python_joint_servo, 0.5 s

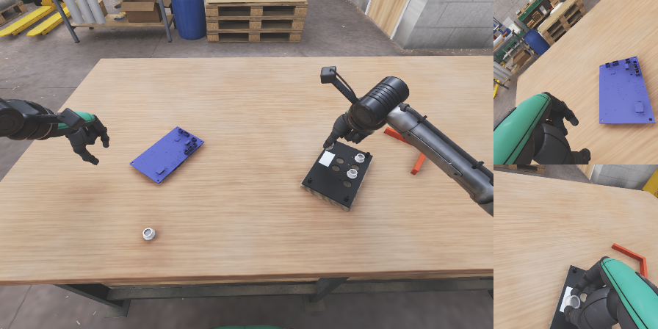R joints 44 45 -38 107 30 -86 86, 565 -229 103, 11 30 -95, 74 -66 -12, 7, tips 15 31 124, 15 61 126, 6 44 65, -10 42 57, -22 41 52. L joints 59 78 -60 109 62 -51 32, 529 339 115, 0 -1 -100, -100 9 0, 24, tips 15 -20 125, 15 -74 125, 6 -43 74, -10 -40 66, -21 -39 60. Torso joints 230. Base. Head -1 42. Camera 143 -2 516, 64 -2 -77, -2 -100 0
right.servo_j([0.762, 0.790, -0.661, 1.873, 0.518, -1.508, 1.495])
right.gripper.move(0.007)
right.move_thumb(0.015, 0.031, 0.124)
right.move_index(0.015, 0.061, 0.126)
right.move_middle(0.006, 0.044, 0.065)
right.move_ring(-0.010, 0.042, 0.057)
right.move_little(-0.022, 0.041, 0.052)
left.servo_j([1.036, 1.357, -1.050, 1.899, 1.086, -0.898, 0.550])
left.gripper.move(0.024)
left.move_thumb(0.015, -0.020, 0.125)
left.move_index(0.015, -0.074, 0.125)
left.move_middle(0.006, -0.043, 0.074)
left.move_ring(-0.010, -0.040, 0.066)
left.move_little(-0.021, -0.039, 0.060)
torso.move(0.230)
base.move(0.000, 0.000, 0.000)
head.move(-0.024, 0.732)

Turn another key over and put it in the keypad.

right.servo_j([0.823, 0.851, -0.750, 1.798, 0.495, -1.448, 1.172])
right.gripper.move(0.000)
right.move_thumb(0.015, 0.038, 0.123)
right.move_index(0.016, 0.053, 0.123)
right.move_ring(-0.011, 0.042, 0.057)
right.move_little(-0.021, 0.041, 0.052)
left.servo_j([1.034, 1.356, -1.051, 1.899, 1.074, -0.900, 0.554])
left.move_thumb(0.016, -0.020, 0.124)
left.move_ring(-0.010, -0.040, 0.065)
